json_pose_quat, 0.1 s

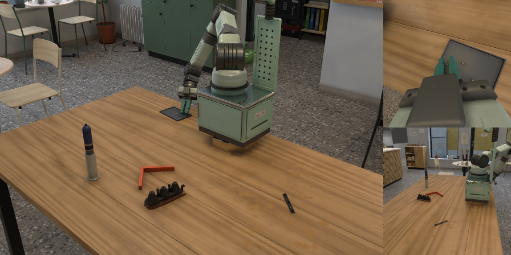R -55 -350 24, 61 31 -73, 46 -89 0, 13. Camera 1294 985 883, -65 -62 -45, -69 73 -1
{"arm": {"position": [-0.055, -0.350, 0.024], "rotation": [0.087, -0.904, -0.218, -0.358], "gripper": 0.013}}

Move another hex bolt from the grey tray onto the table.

{"arm": {"position": [-0.055, -0.350, 0.021], "rotation": [0.088, -0.900, -0.217, -0.367], "gripper": 0.000}}
